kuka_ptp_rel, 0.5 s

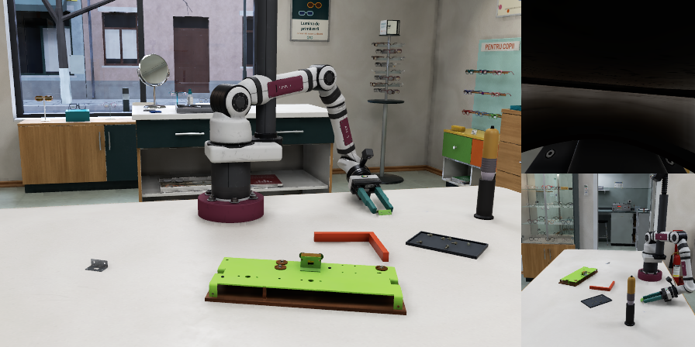R joints -113 74 86 -91 95 -48, 66 388 12, 94 0 -33, 0 100 0, 35. Camera 1318 -231 385, -95 22 -20, 23 97 1

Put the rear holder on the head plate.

PTP_REL {A1 0.00, A2 -0.97, A3 0.74, A4 -0.02, A5 0.14, A6 -0.27}
GRIP(0.0)
